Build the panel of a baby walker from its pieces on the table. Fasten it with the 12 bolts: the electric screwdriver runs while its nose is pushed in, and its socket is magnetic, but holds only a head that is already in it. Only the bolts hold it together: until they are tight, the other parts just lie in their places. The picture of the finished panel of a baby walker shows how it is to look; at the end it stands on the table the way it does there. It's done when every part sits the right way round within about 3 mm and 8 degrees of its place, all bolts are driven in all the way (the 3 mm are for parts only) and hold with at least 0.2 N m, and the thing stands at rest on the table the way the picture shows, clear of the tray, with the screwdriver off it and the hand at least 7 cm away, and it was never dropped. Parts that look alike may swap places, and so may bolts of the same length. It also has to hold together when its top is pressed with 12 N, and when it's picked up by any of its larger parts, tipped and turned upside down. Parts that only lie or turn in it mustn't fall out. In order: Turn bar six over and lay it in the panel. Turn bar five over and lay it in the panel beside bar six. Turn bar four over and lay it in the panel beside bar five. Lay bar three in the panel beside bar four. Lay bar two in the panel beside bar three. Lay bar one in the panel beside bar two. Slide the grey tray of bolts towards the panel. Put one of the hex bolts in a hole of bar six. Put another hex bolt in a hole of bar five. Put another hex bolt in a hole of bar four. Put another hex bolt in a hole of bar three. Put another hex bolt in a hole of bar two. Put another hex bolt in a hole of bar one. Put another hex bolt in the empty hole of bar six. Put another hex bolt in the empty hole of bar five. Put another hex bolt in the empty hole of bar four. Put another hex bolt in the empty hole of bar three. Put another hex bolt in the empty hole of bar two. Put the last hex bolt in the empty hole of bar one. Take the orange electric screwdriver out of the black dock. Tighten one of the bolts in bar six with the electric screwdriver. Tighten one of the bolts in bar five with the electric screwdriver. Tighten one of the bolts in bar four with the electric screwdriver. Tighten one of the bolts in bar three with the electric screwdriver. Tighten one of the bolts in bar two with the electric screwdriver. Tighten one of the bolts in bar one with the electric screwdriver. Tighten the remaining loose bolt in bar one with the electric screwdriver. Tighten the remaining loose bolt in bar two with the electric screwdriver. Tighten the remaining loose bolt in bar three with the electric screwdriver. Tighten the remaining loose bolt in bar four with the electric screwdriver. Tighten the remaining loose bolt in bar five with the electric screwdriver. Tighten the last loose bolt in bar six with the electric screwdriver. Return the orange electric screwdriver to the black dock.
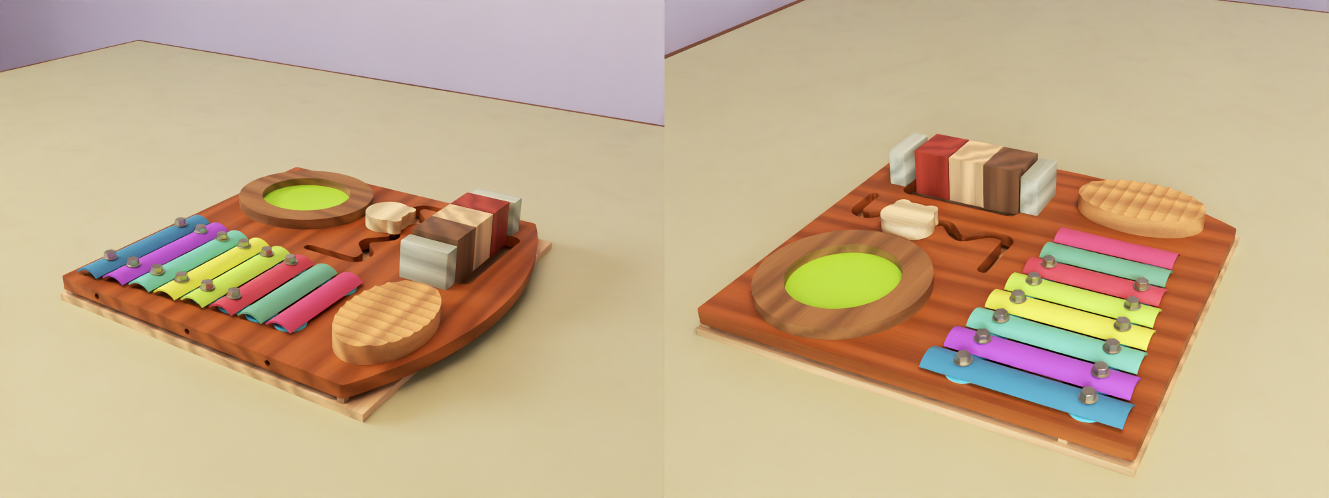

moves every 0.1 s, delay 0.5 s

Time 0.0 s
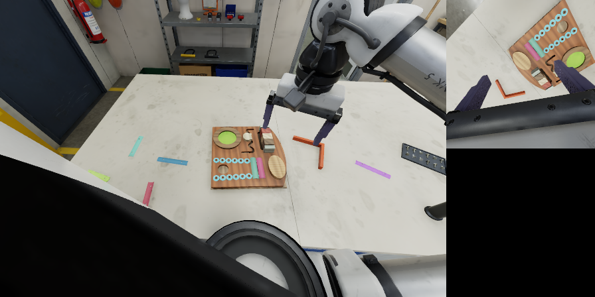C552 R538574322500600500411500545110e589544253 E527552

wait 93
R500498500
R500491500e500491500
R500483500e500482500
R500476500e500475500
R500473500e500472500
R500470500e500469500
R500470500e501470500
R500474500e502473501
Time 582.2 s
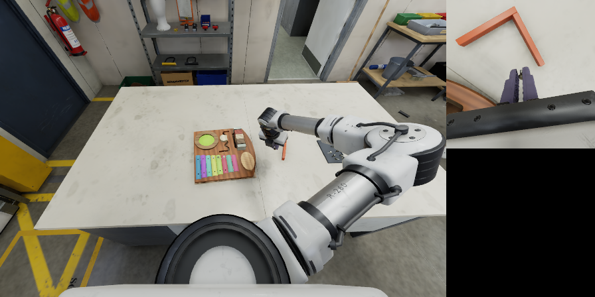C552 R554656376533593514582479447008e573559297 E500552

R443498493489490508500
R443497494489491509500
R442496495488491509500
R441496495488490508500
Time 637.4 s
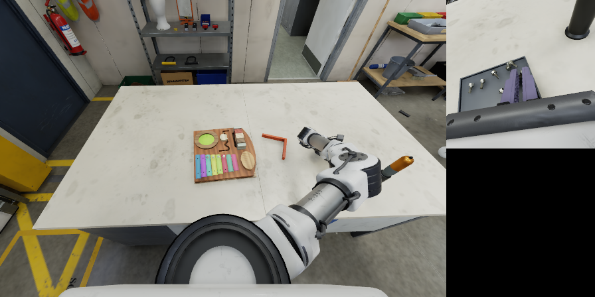C552 R638662369584553490488499401008e574582299 E500552

R447499500491487511500
R447499500491488511500
R447499501490488511500
R445500502490487511500
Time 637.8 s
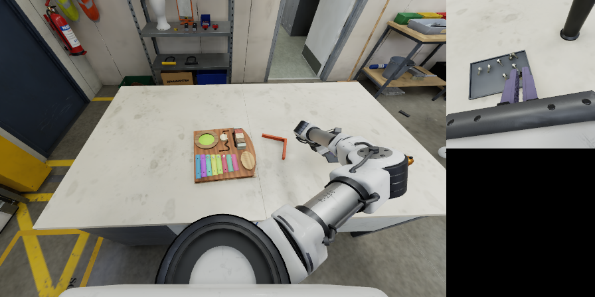C552 R623657369579561495501491400008e576572295 E500552

R443500501491487511500
R442499500491487511500
R443500498491487511500
R444500498491487511500e494494509
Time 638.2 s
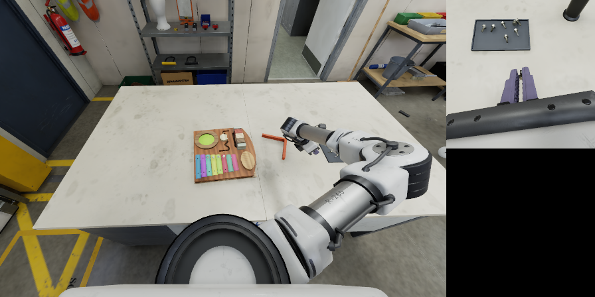C552 R601656370570572500521480404008e576566294 E500552

R445499498491487511500
R445497499491487511500
R445498498490488511500
R445498498490488511500
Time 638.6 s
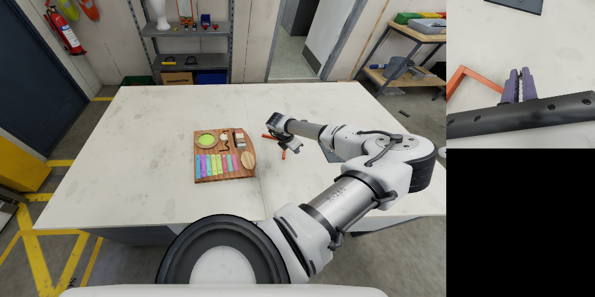C552 R578656370557582502543473414008e575563296 E500552

R446499497491487511500
R447498498491487511500
R446497499491487511500
R446497500491488511500
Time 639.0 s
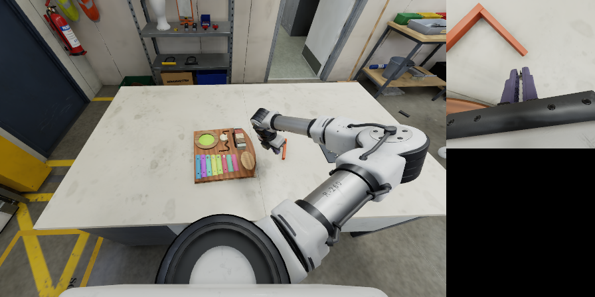C552 R552655369542591500564470429008e572563301 E500552

R447497500491488511500
R448496499491487511500
R447496499491487511500
R446495500492487511500
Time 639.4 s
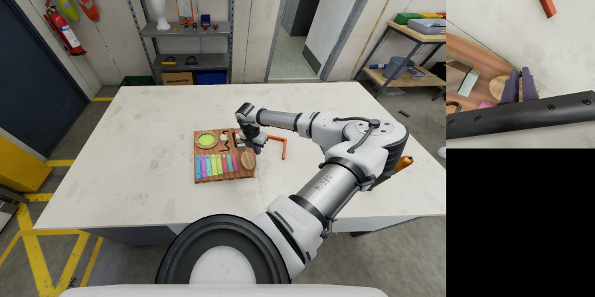C552 R532654368530595495579473445008e567565307 E500552

R446496500491487511500
R446496499491487511500
R445497498491488511500
R451501498493489509500
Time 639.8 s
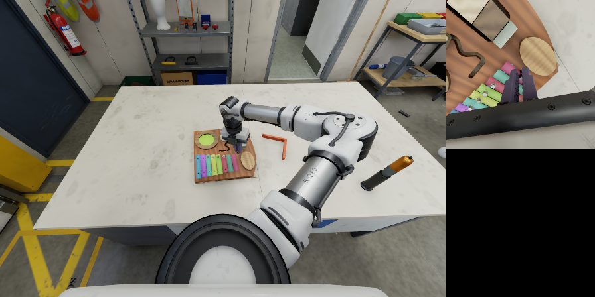C552 R509653368516598487591480464008e560569316 E500552

R463511499495492507500e477520515
R478517500497495504500
R491518500498498502500
R499513500
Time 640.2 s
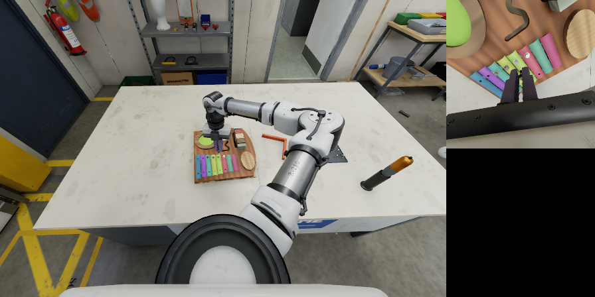C552 R487651368504597476598491483008e549574325 E500552

R501506500
hold
hold
hold
